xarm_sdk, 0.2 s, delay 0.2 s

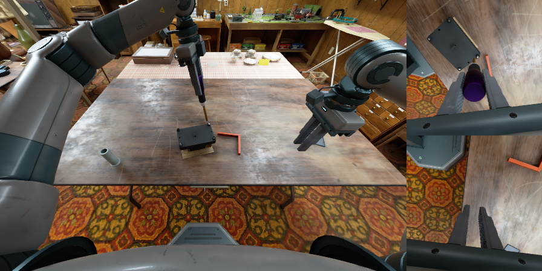R 404 -332 1009, -1 1 -100, 100 -1 -1, 19. L 624 11 1083, -6 -19 -98, 96 -27 0, 34. Base. Head 0 50. Camera 133 -1 1382, 64 0 -77, 0 -100 0
right.set_servo_cartesian([404.0, -332.4, 1008.9, -179.6, -0.3, 89.7])
right.set_gripper_position(126)
left.set_servo_cartesian([624.4, 11.5, 1082.6, -179.8, 11.5, 74.6])
left.set_gripper_position(228)
base.move(0.0, 0.0, 0.0)
head.move(-0.1, 49.9)

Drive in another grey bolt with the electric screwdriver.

right.set_servo_cartesian([403.7, -332.7, 1008.7, -179.5, -0.4, 89.7])
left.set_servo_cartesian([642.7, 23.2, 1069.6, -179.8, 13.5, 74.6])
left.set_gripper_position(9)
base.move(-0.1, -0.1, 0.0)
head.move(0.0, 50.0)
